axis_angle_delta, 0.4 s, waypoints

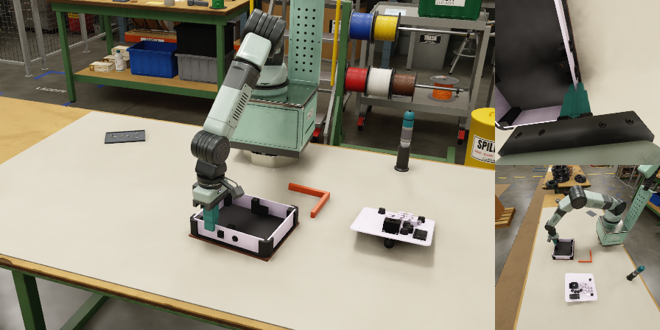R 553 11 53, 0 -3 -100, 99 -15 0, 3. Camera 1645 509 829, -84 -31 -45, -34 94 0

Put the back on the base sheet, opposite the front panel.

position: 0.0 0.1 -0.2; rotation: 0.26 -0.53 -0.81 0.1; gripper: 0.0
